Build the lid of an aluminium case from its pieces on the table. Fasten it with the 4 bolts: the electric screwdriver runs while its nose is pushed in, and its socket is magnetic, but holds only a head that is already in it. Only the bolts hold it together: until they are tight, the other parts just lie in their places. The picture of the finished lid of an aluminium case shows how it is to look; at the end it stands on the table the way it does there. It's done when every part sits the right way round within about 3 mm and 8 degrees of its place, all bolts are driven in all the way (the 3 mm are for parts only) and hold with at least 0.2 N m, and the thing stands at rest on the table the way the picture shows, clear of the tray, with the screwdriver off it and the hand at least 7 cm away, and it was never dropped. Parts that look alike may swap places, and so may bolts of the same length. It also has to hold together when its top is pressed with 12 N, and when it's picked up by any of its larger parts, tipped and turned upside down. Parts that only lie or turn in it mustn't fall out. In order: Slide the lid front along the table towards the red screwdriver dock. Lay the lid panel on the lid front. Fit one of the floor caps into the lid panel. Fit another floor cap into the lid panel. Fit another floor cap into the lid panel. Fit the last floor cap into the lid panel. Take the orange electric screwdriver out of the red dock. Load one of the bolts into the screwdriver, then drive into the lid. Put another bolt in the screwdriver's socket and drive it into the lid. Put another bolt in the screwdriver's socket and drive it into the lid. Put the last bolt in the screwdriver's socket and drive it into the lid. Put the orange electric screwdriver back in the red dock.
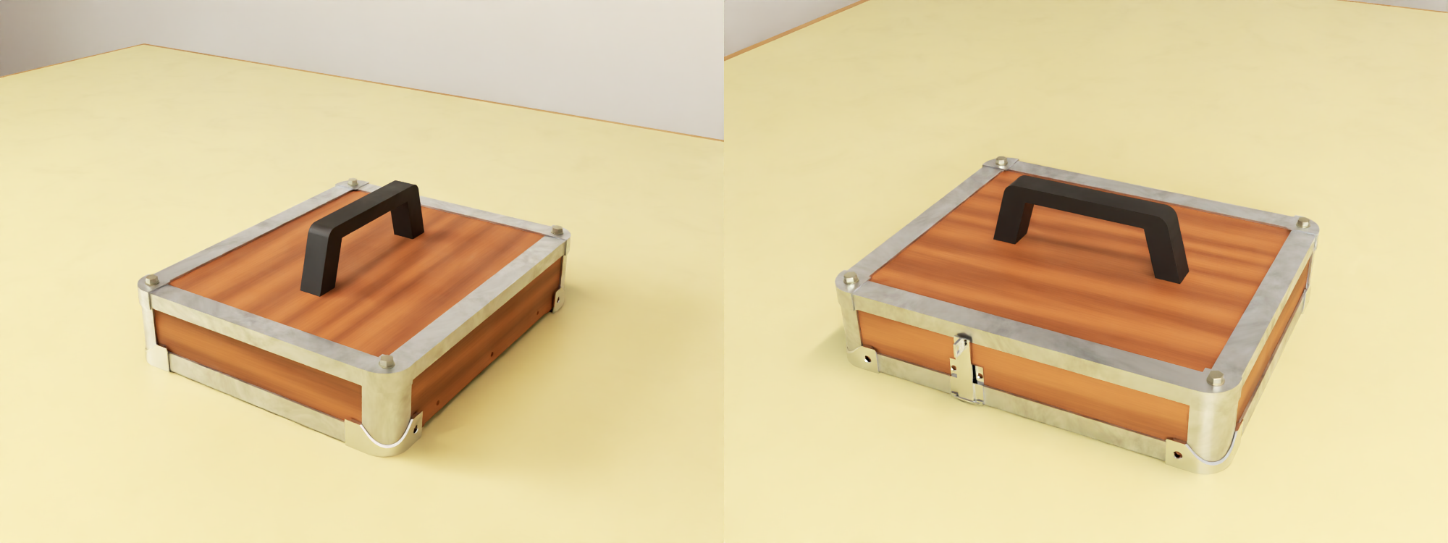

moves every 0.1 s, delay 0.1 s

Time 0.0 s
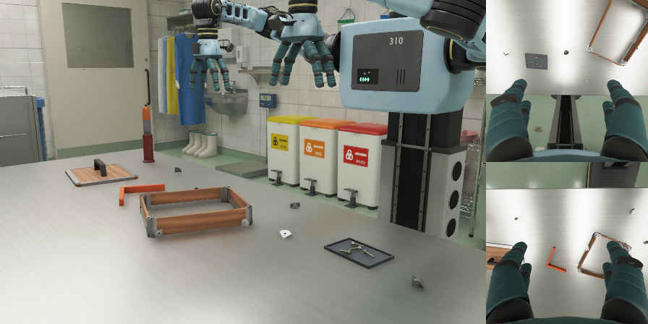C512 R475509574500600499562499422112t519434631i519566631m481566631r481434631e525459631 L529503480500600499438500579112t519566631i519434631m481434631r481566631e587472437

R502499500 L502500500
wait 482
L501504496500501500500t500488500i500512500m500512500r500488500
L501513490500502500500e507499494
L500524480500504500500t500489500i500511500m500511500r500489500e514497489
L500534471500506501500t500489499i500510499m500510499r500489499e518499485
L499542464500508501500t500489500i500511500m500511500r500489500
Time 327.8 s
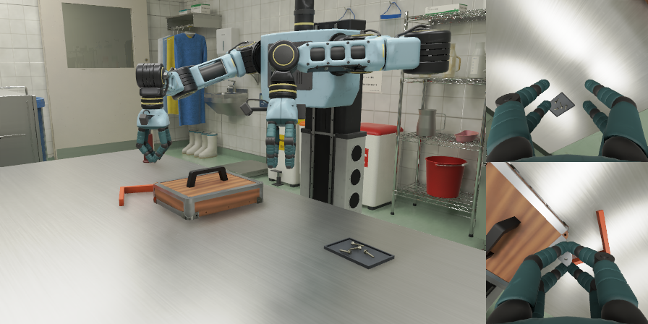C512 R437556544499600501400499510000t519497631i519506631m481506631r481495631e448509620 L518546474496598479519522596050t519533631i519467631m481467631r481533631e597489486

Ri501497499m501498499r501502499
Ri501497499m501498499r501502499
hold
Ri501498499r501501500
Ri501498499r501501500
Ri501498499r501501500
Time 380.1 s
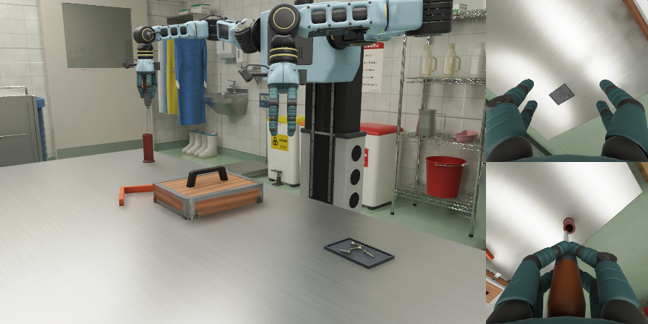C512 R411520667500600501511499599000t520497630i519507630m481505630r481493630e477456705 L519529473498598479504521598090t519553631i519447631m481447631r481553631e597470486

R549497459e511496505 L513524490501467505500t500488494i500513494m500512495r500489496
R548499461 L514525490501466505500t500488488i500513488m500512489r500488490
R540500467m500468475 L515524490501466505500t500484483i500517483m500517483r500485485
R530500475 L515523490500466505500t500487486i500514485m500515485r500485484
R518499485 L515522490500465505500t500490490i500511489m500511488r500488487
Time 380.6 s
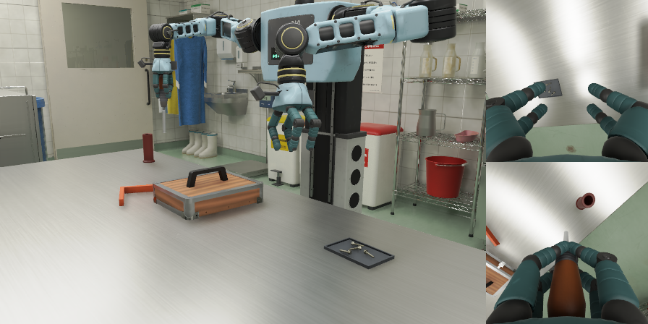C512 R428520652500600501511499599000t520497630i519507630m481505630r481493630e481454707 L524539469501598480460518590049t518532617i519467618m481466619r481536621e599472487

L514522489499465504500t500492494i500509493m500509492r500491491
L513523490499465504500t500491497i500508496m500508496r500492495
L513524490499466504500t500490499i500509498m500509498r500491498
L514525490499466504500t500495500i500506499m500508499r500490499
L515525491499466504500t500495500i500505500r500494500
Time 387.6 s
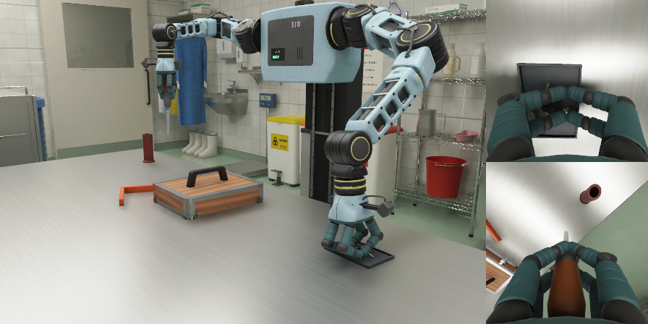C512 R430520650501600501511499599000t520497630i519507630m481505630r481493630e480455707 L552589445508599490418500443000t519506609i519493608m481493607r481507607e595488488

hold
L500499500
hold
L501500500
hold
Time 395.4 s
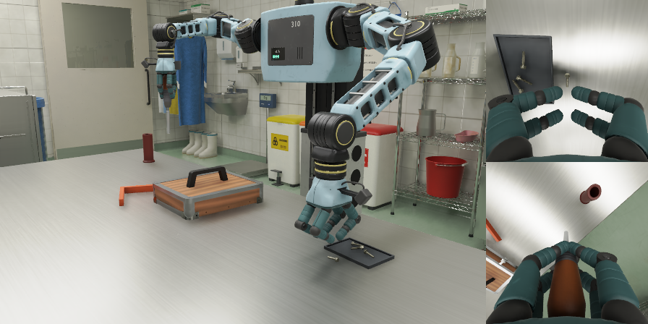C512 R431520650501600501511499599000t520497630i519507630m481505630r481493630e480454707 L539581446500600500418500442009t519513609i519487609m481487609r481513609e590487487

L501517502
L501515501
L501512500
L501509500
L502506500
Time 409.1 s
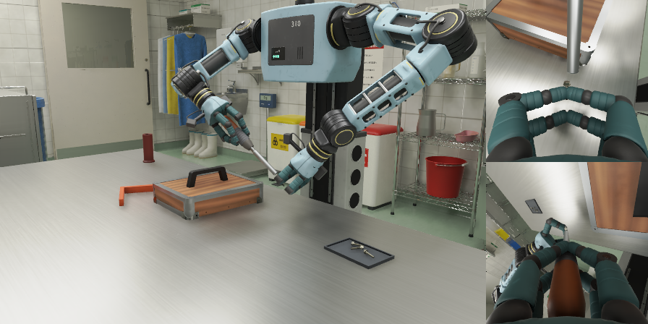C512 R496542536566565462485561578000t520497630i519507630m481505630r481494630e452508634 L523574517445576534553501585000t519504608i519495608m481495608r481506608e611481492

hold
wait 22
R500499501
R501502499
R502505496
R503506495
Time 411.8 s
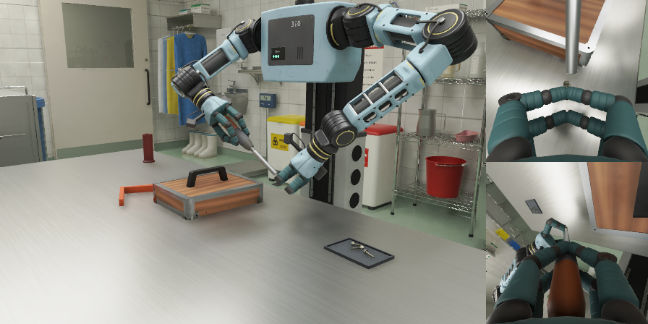C512 R496542536566565462485561578000t520497630i519507630m481505630r481494630e453508633 L523574517445576534553501585000t519504608i519495608m481495608r481506608e611481492

R503505496
R502503498 L500499501
R502502499
R502502499
R502502500499500501500 Li500510492
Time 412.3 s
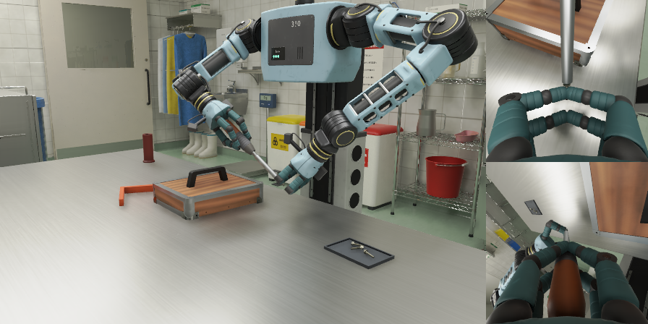C512 R497544534566565462485561578000t520497630i519507630m481505630r481494630e454509631 L524574517445576534553501585000t519504608i519495608m481495608r481506608e611481492

R503502500495496503500
R503501501491491506500
R502500501488488507500
R501500501486487508500
R500500501486487508500
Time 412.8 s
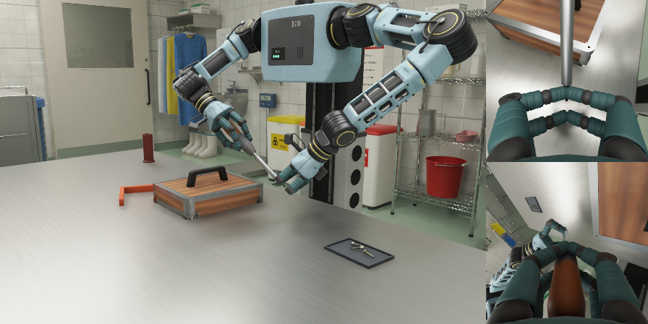C512 R498545533566565462474567569000t520497630i519507630m481505630r481494630e454509631 L524574517445576534553501585000t519504609i519495609m481495608r481506608e611481492

R500500501486486509500
R501500501486486509500
R501500501485486509500
R501500501485486508500
R501500501485487508500
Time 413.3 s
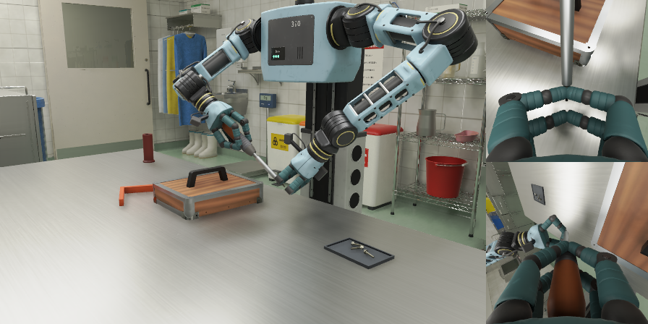C512 R498545533565566462453574547000t520497630i519507630m481505630r481494630e454509631 L524574517445576534553501585000t519505609i519494609m481495608r481506608e611481492

R501500501486487508500
R501500501486487508500
R501500501486486508500
R501500501486486509500
R501500501485486509500
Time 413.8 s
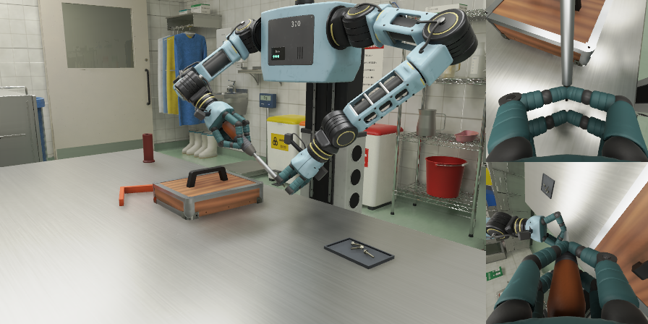C512 R498545533565566462437574521000t520497629i519507630m481505630r481494630e454510631 L524574517445576534553501585000t519505609i519495609m481495608r481506608e611481492

R501500501485486509500
R501500501485486508500
R501500501486486508500
R501499501486487508500
R501499501487487508500
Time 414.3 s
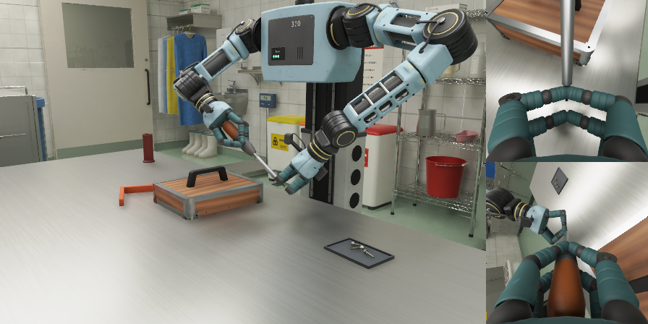C512 R498545533564566461426567492000t520497629i519507630m481505630r481494630e454510631 L524574517445576534553501585000t519505609i519495609m481495608r481506608e611481492

R501499501490491506500
hold
hold
hold
hold
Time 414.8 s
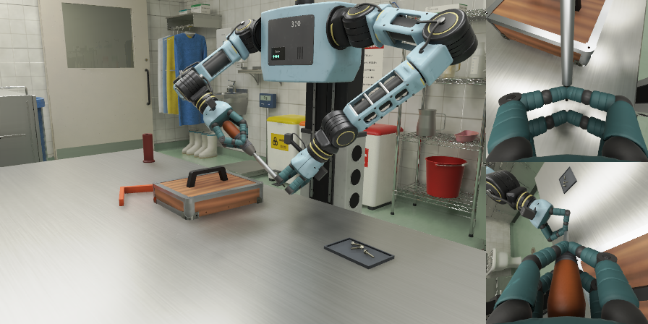C512 R498545533564566461423560478000t520497630i519507630m481505630r481494630e454510631 L524574517445576534553501585000t519505609i519495609m481495608r481506608e611481492

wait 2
R501500501501501499500
R502501501505505496500
R502501501509510494500
R502501502512513492500
R502501502513514491500
R502501502514514491500
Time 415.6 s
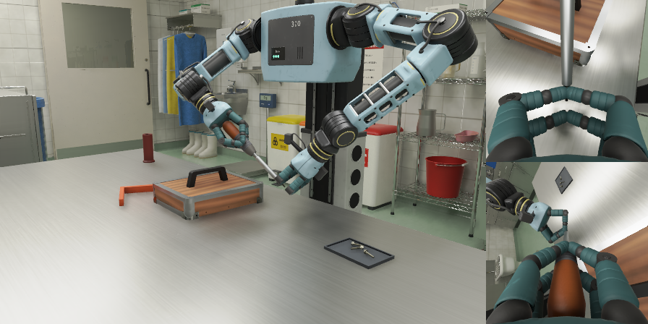C512 R498545533564566461426567493000t520497630i519507630m481505630r481494629e454510631 L524574517445576534553500585000t519504609i519494609m481495608r481506608e611481492

R502500502514514491500
R502500501514514491500
R501499501514514491500
R501499501514514492500
R502499501514513492500
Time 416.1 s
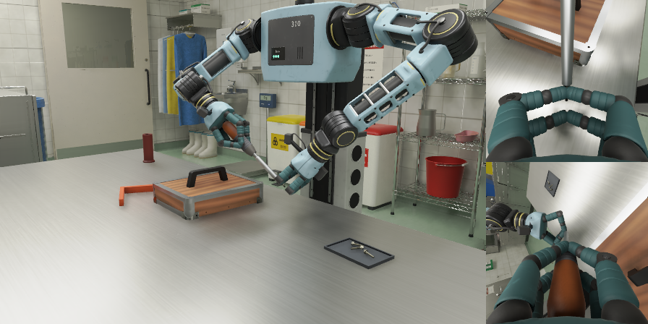C512 R498545533565566461437575521000t520497629i519507630m481505630r481494629e454510631 L524574517445576534553501585000t519505609i519494609m481495608r481506608e611481492

R502499501514513491500
R502499501514514491500
R501500501514514491500
R501500502514514491500
R501500502514514491500
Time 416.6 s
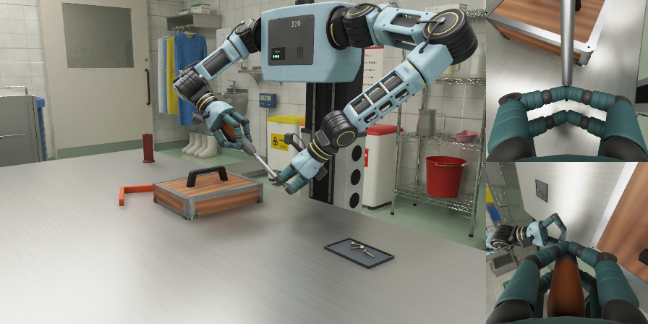C512 R498545533565566462453574548000t520497629i519507630m481505630r481494629e454509631 L524574517445576534553501585000t519505609i519495609m481495608r481506608e611481492

R501500501514514491500
R501499501514514492500 L500499501
R501499501513513492500
R501499501513513492500
R500499501512512492500
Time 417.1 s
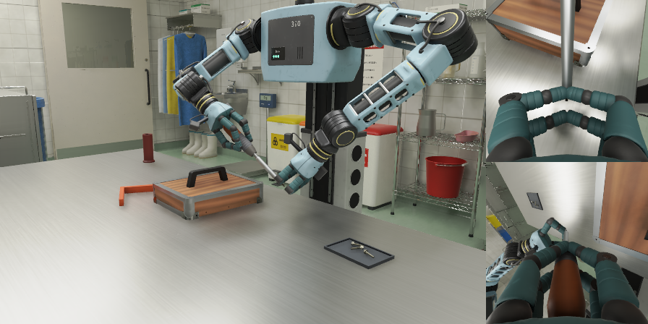C512 R498545533565565462474567570000t520497629i519507630m481505630r481494630e454509631 L523574517445576534553501585000t519505609i519495609m481495608r481506608e611481492

R500499501508508494500
R500499501504504497500
hold
Li500510491
hold
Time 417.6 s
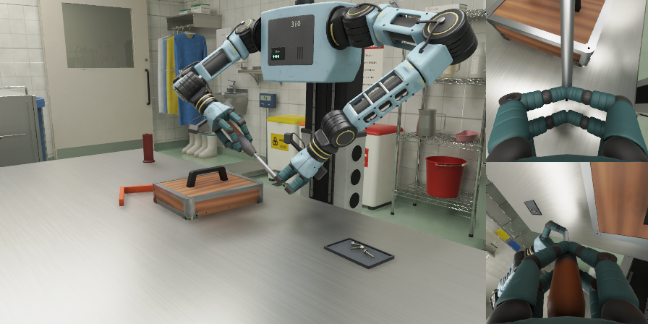C512 R498545533566565462485561578000t520497629i519507630m481505630r481494629e454509631 L523574517445576534553501585000t519505609i519495609m481495608r481506608e611481492

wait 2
Lt500497498i500507494m500506496r500494496
L500500501t500499500i500502499m500502499r500498499
Lt500501500i500499500m500499500r500501500
Lt500504500i500496500m500497500r500503500
Lt500506500i500494500m500495500r500505500
Lt500510500i500491500m500493500r500506500
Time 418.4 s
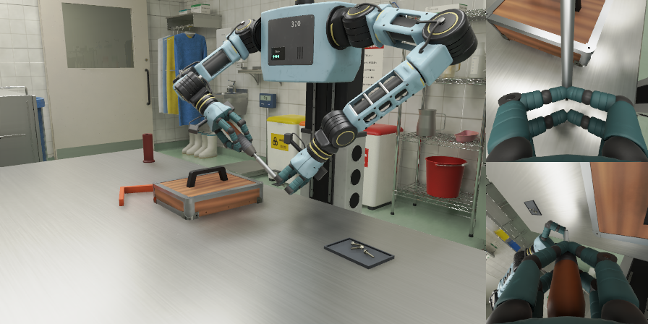C512 R498545533566565462485561578000t520497629i519507630m481505630r481494630e454509631 L523574517445576534553501585000t519507609i519493609m481493609r481508609e611481492

Lt500507500r500505500
Lt500503500i500497500
R500499502
L503496500
L505493498
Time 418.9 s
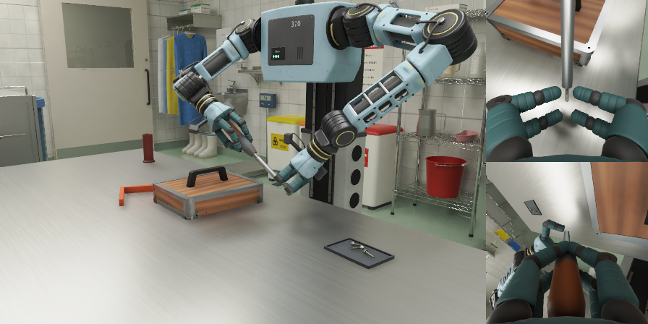C512 R498545533566565462485561578000t520497629i519507630m481505630r481494630e454509631 L523574517445576534553501585012t519514609i519486609m481486609r481514609e611481492

L507491497
L507491497
L507491498
L506492498
hold
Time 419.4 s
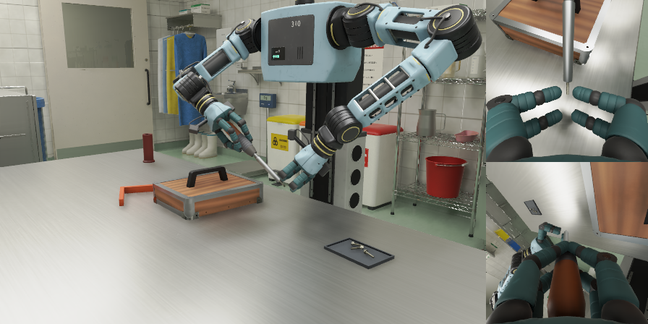C512 R498545533566565462485561578000t520497629i519507630m481505630r481494630e454509631 L526570515445576534553501585012t519514609i519486609m481486609r481514609e615478494

L502497500
hold
hold
hold
hold
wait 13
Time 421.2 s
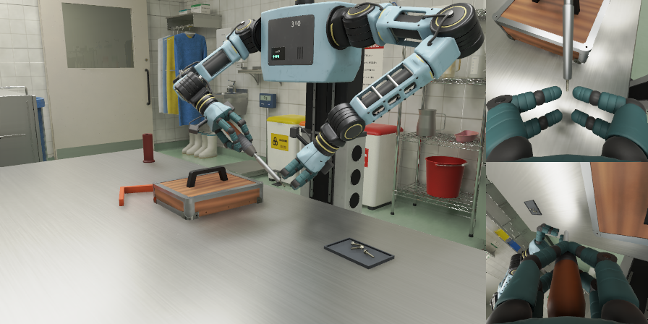C512 R498545533566565462485561578000t520497629i519507630m481505630r481494630e454509631 L527570515445576534553501585012t519514609i519486609m481486609r481514609e616478494

hold
hold
hold
hold
hold
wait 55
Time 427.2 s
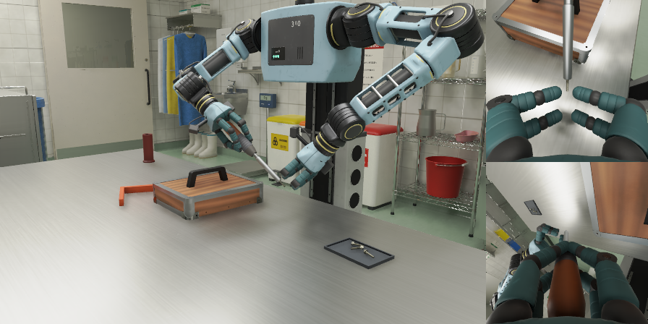C512 R498545533566565462485561578000t520497629i519507630m481505630r481494630e454509631 L527570515445576534553501585012t519514609i519486609m481486609r481514609e616478494

hold
hold
hold
hold
hold
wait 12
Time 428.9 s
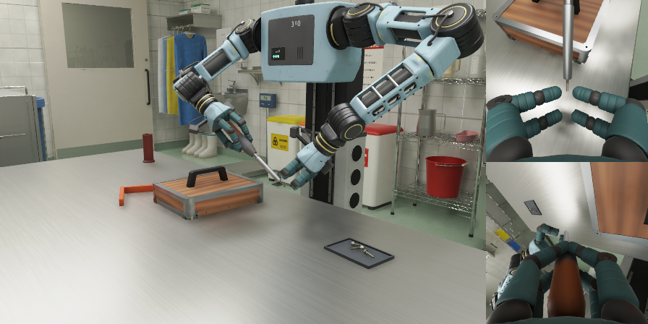C512 R498545533566565462485561578000t520497629i519507630m481505630r481494630e454509631 L527570515445576534553501585012t519514609i519486609m481486609r481514609e616478494

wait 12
R497498502499501502500 L502499498499500499500t500499499i500502499m500502499r500498499
R492496502497504507500 L506500490498500497500t500497498i500504497m500504497r500496497
R483493503494507513500 L513501479497500495500t500496498i500507496m500507496r500493496
R475490505491509519500 L520503468495500492500t500500501i500500501m500499501r500501501
R468487507489509524500 L525505459493501490500
R462485509489507528500 L527505454493501488500
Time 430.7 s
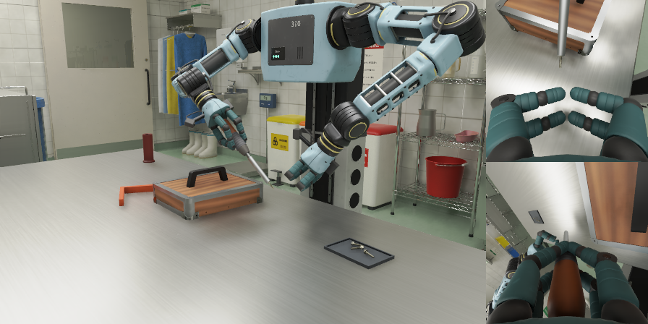C512 R491544534551571452481564575000t520497629i519507630m481505630r481494629e450505637 L532570507450581531553501585006t519512608i519490607m481490607r481510607e618476495

R457483509491503530500 L528505451492501488500i500498501
R453482508495499531500 L527506449492500488500
R450481507500495531500 L526506447492500488500
R447480507506491530500 L527506447492501487500
R444480506512488527500 L527505449492501487500
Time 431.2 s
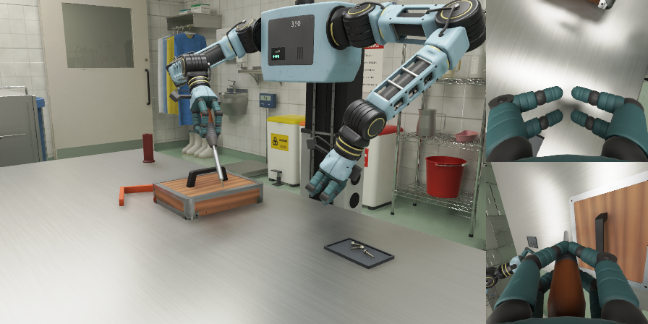C512 R472537537516582445454556569000t520497629i519507630m481505630r481494629e445496642 L543574485465591522554501584009t519513609i519487609m481487609r481513609e618475495

R443479505517486523500 L527504451491501487500
R445480504522485518500 L527504452491500487500
R449480505526485513500 L527503453492500487500e488502493
R455482504529485508500 L525503458493500489500
R460485503530487504500 L521503466494501491500
